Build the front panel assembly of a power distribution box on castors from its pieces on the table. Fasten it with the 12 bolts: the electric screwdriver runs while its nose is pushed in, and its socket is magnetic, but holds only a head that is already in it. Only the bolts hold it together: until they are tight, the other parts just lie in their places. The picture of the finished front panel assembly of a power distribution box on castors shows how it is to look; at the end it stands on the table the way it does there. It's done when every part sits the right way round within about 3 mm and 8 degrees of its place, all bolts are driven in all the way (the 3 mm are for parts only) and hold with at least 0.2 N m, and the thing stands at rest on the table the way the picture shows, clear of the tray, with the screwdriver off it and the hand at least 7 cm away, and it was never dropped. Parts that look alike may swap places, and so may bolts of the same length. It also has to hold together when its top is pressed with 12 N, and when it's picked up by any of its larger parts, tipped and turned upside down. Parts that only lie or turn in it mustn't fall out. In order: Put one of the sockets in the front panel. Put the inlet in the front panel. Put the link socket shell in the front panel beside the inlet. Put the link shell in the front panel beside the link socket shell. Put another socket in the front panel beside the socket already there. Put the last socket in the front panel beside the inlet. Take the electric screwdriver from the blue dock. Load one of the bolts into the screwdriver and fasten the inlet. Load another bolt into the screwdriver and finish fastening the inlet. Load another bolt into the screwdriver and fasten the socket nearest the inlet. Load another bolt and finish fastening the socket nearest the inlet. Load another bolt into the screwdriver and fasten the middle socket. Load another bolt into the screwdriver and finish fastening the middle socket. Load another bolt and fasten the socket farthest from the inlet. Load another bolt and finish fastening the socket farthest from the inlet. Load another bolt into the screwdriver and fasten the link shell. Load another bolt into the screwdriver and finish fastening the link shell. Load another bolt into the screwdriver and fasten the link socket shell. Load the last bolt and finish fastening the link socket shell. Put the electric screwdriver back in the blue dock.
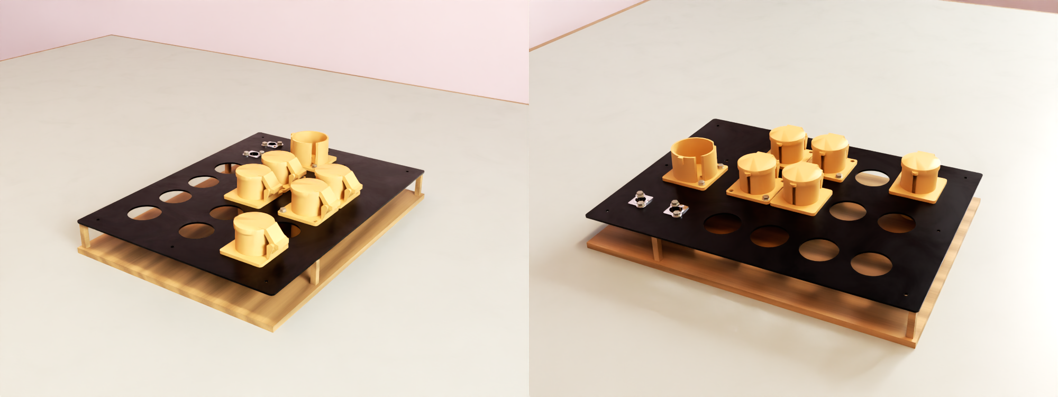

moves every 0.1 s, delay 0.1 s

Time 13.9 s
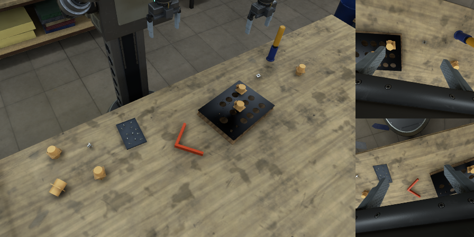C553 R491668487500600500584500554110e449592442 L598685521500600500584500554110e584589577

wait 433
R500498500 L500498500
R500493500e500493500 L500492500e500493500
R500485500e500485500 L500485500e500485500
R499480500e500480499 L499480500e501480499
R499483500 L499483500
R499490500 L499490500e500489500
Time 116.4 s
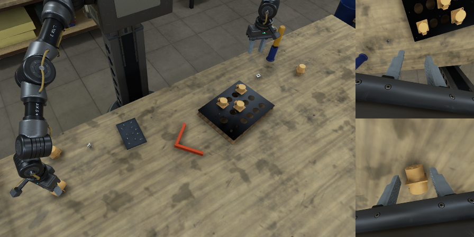C553 R387749350500600500409500541059e390655409 L593697495500600500402500479041e597608552

R501515500
R500514500
R500511500
R500508500
R500505500
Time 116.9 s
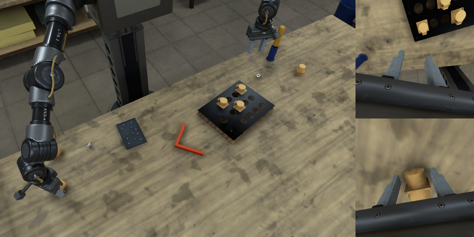C553 R387756350500600500409500541059e394662410 L593697495500600500402500479041e597608552

R500503500
hold
hold
R500500500500500500460
R499500500500500500460
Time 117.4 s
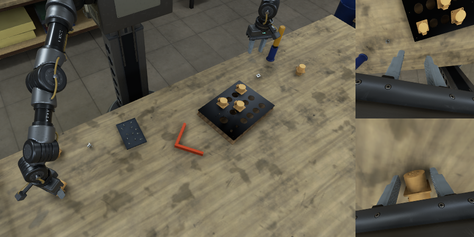C553 R388757350500600500409500540059e394664411 L593697495500600500402500479041e597608552

R500500500500500500460
R500500500500500500460
R500500500500500500461
hold
hold
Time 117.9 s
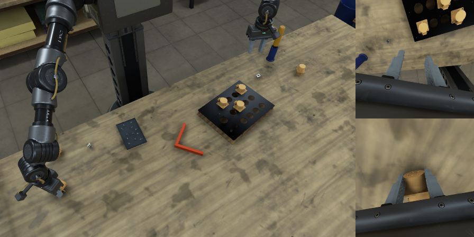C553 R387757350500600500409500541038e395664411 L593697495500600500402500479041e597608552

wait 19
R500499500 L499500500500500500525
R500494500 L495500497499499501500
R500487500 L488500494499498502500
R500476500 L478500488498497503500
R501468501 L468500483498497505500
R505464505501501499500 L459501478497496506500
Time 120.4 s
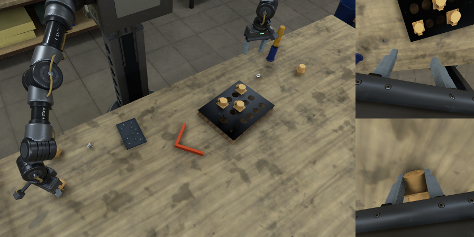C553 R387753350500600500409500540038e392659410 L589697492498600499403497477066e597608551

R512466512503502498500 L454501475497495507500e495502479
R523473522505504496500 L451501472497495508500
R532481530507505495500 L451500472497495508500
R538488536508506494500 L451500473496495508500
R541492538509506493500 L451500473496494508500
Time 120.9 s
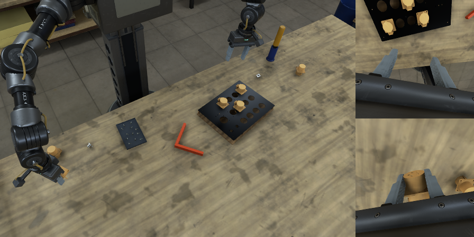C553 R395738357504600505411502545038e380644409 L567697480486599494406485470066e594610540

R543494539509507492500 L451500473496495508500e491505476
R544496538509507492500 L451499472497495508500
R544496539509507493500 L450499472496495508500
R543496539509507493500 L451500473496494508500
R543495539509507493500 L452500474496495508500
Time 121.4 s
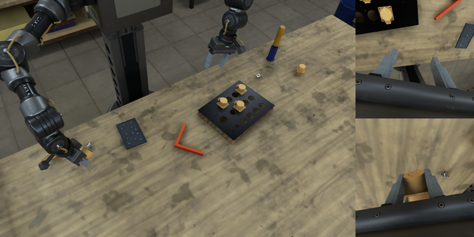C553 R417735375517597517417506555038e373644411 L542697467474596487412471462066e590613528

R543494539509507492500 L452500474497495508500
R543495540509506492500 L452500474497495508500e485509473
R543495540509507492500 L451500473496494508500
R544495539510507492500 L453500474496495507500
R543495539510507493500 L457502475497495507500
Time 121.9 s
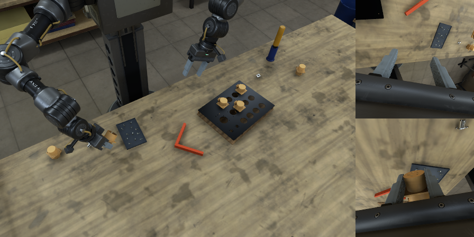C553 R438732393531591527424507565038e371648412 L517697454463591479421458456066e582618514

R544495539509506493500 L464508479497496505500
R544495539509506493500 L473513483498498504500
R543494538509507492500 L480519488499499502500
R543494539509507492500e507515501 L485521491
R542494539509507492500 L489519494
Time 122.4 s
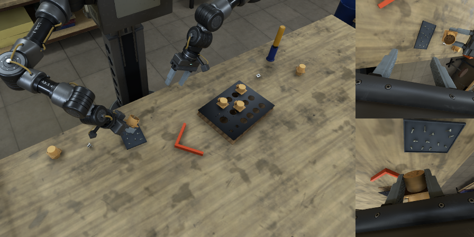C553 R459729411545582535433506574038e373655412 L501702444458587474427450454066e574626504

R542494539509507493500 L494513496
R542494539509507493500 L498507499
R542494538508506493500 L500502500
R538494533507506493500
R533495528507505494500
